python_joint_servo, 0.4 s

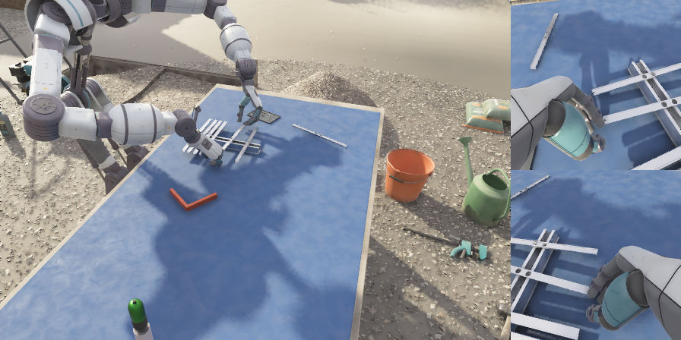R joints 75 58 -76 104 68 -50 64, 657 -201 44, -30 48 -83, 92 -7 -37, 12, tips 21 42 153, 33 74 155, 9 74 154. L joints 102 49 -109 98 81 -37 60, 686 144 44, -37 -43 -83, -92 7 38, 13, tips 21 -41 153, 34 -74 154, 9 -75 154. Torso joints 487. Base. Camera 1231 -1429 968, -24 77 -59, 95 30 2
right.servo_j([1.313, 1.018, -1.329, 1.811, 1.180, -0.867, 1.111])
right.gripper.move(0.012)
right.move_thumb(0.021, 0.042, 0.153)
right.move_index(0.033, 0.074, 0.155)
right.move_middle(0.009, 0.074, 0.154)
left.servo_j([1.773, 0.863, -1.909, 1.702, 1.420, -0.640, 1.040])
left.gripper.move(0.013)
left.move_thumb(0.021, -0.041, 0.153)
left.move_index(0.034, -0.074, 0.154)
left.move_middle(0.009, -0.075, 0.154)
torso.move(0.487)
base.move(0.000, 0.000, 0.000)

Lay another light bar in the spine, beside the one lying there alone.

right.servo_j([1.327, 1.015, -1.320, 1.813, 1.194, -0.887, 1.108])
right.gripper.move(0.013)
right.move_thumb(0.021, 0.041, 0.154)
right.move_index(0.034, 0.075, 0.155)
right.move_middle(0.009, 0.074, 0.155)
left.servo_j([1.783, 0.865, -1.899, 1.709, 1.430, -0.656, 1.038])
left.move_index(0.034, -0.075, 0.155)
